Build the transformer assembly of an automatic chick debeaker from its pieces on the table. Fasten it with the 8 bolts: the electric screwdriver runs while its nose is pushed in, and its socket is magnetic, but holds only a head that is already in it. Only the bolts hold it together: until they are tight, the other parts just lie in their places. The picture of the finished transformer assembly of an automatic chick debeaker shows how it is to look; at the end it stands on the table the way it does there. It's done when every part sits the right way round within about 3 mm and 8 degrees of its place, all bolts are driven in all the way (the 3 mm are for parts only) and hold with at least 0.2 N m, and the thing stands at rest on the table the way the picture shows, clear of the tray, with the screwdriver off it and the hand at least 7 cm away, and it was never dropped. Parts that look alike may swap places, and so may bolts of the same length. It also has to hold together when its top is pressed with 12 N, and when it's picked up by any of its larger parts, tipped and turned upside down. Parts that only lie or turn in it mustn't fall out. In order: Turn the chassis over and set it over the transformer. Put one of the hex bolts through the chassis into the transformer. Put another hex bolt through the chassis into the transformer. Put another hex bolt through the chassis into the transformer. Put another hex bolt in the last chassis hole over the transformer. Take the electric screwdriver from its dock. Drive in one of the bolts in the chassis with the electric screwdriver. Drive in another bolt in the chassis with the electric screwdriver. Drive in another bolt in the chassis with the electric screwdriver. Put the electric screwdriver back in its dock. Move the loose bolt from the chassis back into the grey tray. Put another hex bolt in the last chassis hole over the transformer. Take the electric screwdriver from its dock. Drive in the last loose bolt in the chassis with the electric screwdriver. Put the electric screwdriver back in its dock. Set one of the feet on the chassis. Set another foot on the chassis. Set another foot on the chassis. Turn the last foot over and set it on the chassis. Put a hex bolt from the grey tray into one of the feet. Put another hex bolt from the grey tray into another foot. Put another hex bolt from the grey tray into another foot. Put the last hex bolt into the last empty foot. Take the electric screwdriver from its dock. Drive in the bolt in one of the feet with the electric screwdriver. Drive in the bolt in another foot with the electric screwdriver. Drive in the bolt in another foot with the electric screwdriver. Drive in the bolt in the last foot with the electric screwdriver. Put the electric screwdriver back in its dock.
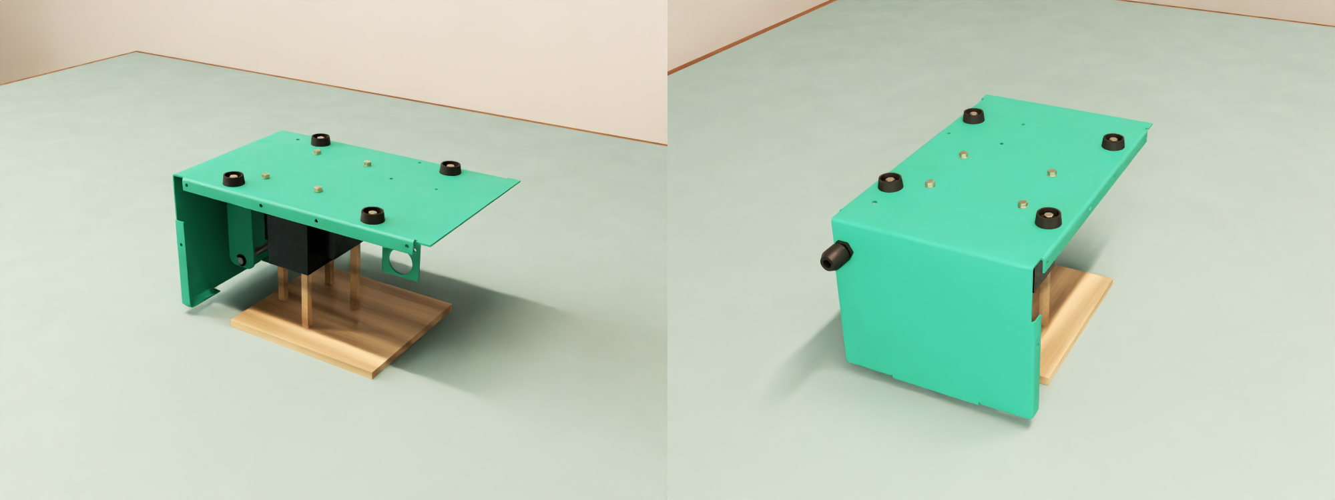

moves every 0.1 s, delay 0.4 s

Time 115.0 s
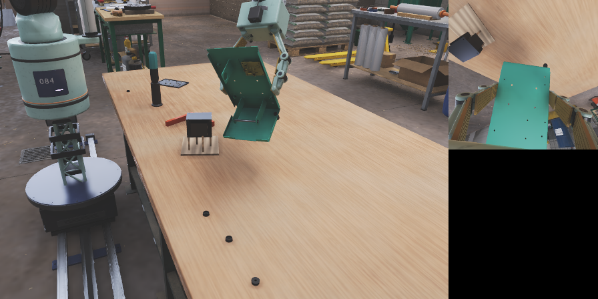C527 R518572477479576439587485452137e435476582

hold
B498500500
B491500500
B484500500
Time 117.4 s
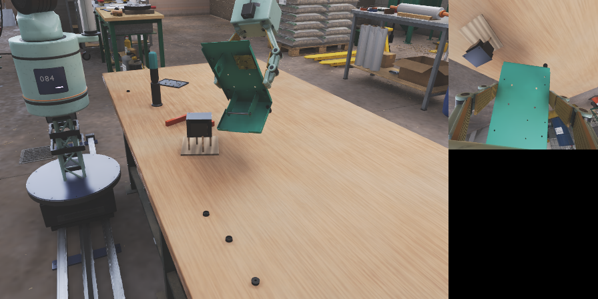C527 R514571487479576438587485452137e431475593

B490500500
B490500500
B489500500
B489500500
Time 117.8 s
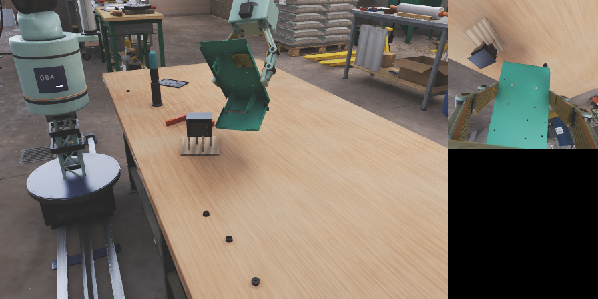C527 R512571491479576438587485452137e429475598

B489500500
B489500500
B488500500
B488500500
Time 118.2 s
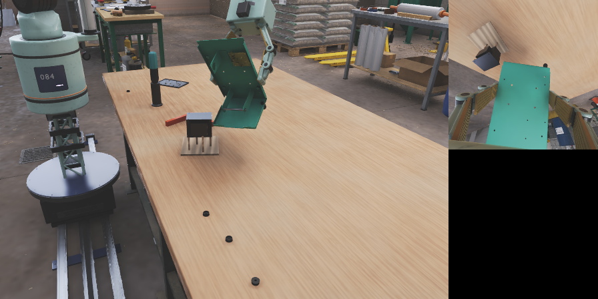C527 R510571495479576438587485452137e427475600

B488500500
B489500500
B489500500
B489500500
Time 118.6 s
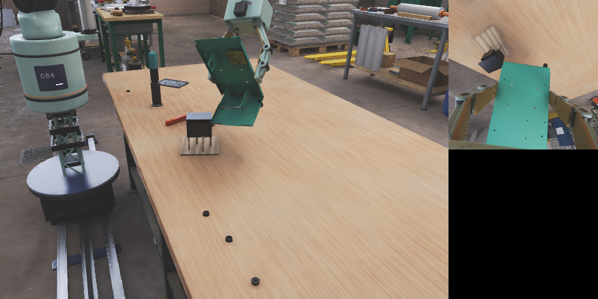C527 R508571500479576438587485452137e425476606

B488500500
B488500500
B489500500
B490500500
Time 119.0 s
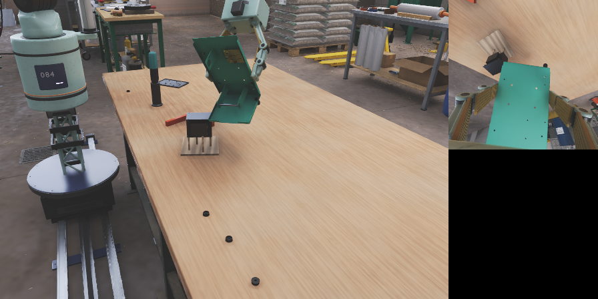C527 R507571504479576438587485452137e424475609

B490500500
B490500500
B490500500
B490500500
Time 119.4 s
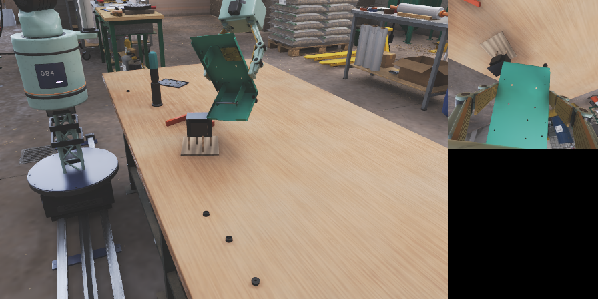C527 R505571508480575437587484453137e422474614

B491500500
B492500500
B492500500
B492500500
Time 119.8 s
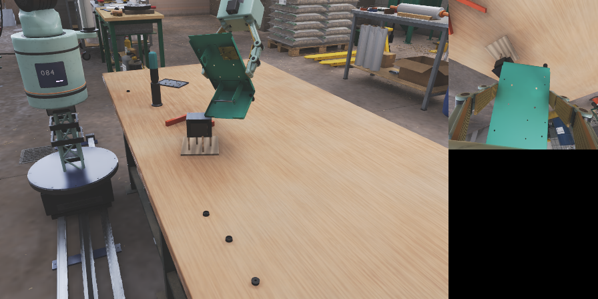C527 R503571512479575438587485453137e420475619

B493500500
B494500500
B494500500
B495500500
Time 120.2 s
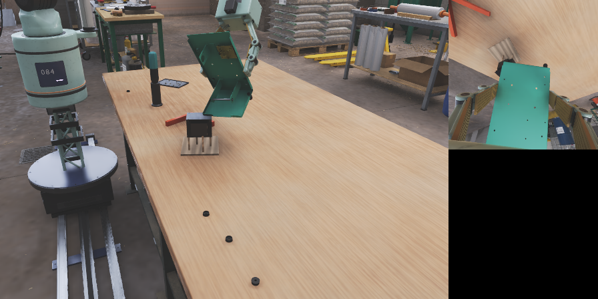C527 R502571515479576438587485452137e419476622

B495500500
B496500500
B496500500
hold
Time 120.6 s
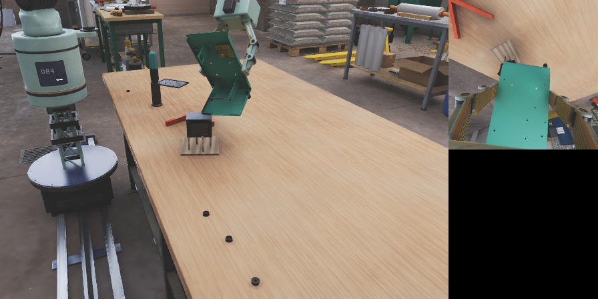C527 R501571518479575438587485453137e418475623

B498500500
hold
hold
B496500500
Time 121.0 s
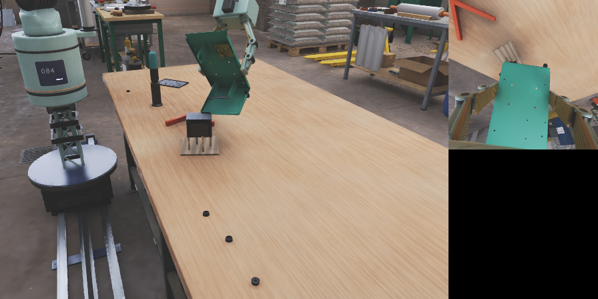C527 R500571519479575438587485453137e417475625

B490500500
B485500500
B489500500
hold
